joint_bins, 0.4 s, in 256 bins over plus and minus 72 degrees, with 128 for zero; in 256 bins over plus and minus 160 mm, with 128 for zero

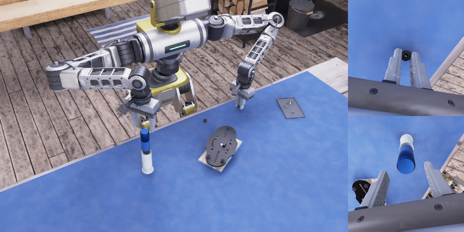R joints 117 68 -101 119 -74 97 107, 361 -277 1013, 0 0 -100, -82 -57 0, 58. L joints 79 80 -114 141 60 -71 -12, 240 275 787, 0 0 -100, -98 -21 0, 15. Torso joints 369. Base. Camera 1171 -601 1854, -65 36 -68, 48 88 0

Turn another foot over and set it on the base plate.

129 128 128 127 129 129 128 135 129 86 124 119 136 86 162 1 125 128 128 128
